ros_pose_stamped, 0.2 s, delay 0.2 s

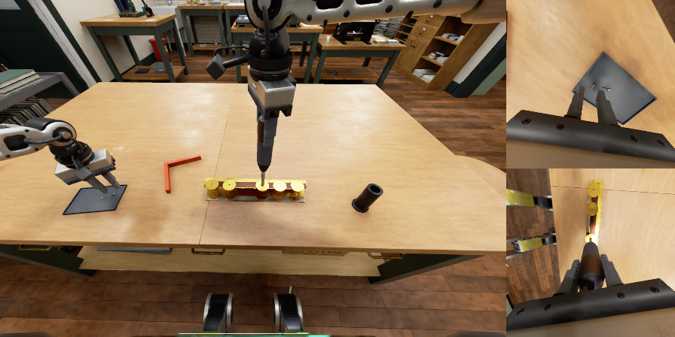R 417 -27 245, 0 0 -100, 97 26 0, 37. L 433 452 32, 0 0 -100, -52 86 0, 23. Base. Head 0 48. Camera 118 0 468, 67 0 -74, 0 -100 0
right_pose: {position: {x: 0.4170, y: -0.0267, z: 0.2455}, orientation: {x: 0.609, y: 0.793, z: -0.001, w: 0.000}}
right_gripper: {position: 0.0367}
left_pose: {position: {x: 0.4330, y: 0.4524, z: 0.0321}, orientation: {x: 0.267, y: -0.964, z: 0.000, w: 0.001}}
left_gripper: {position: 0.0231}
base: {forward: 0.0000, left: 0.0000, turn_left: 0.000}
head: {pan: -0.002, tilt: 0.838}

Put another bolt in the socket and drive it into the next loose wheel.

right_pose: {position: {x: 0.4173, y: -0.0269, z: 0.2426}, orientation: {x: 0.609, y: 0.793, z: 0.000, w: 0.001}}
right_gripper: {position: 0.0268}
left_pose: {position: {x: 0.4349, y: 0.4520, z: 0.0341}, orientation: {x: 0.137, y: -0.991, z: -0.001, w: 0.001}}
head: {pan: 0.000, tilt: 0.838}
